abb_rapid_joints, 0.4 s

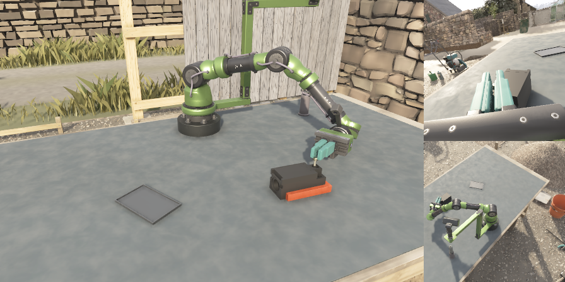R joints -41 70 -1 64 -124 125 -88, 507 156 99, 44 -90 1, -90 -44 -1, 9. Camera 1104 -386 493, -84 33 -43, 37 93 -1
MoveAbsJ [-40.9,70.3,-0.7,64.4,-123.5,125.2,-87.8], vmax, fine, tool0;
g_MoveTo 9.0;

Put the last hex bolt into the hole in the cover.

MoveAbsJ [-41.1,71.6,-0.8,63.0,-123.3,125.2,-87.9], vmax, fine, tool0;
g_MoveTo 0.0;
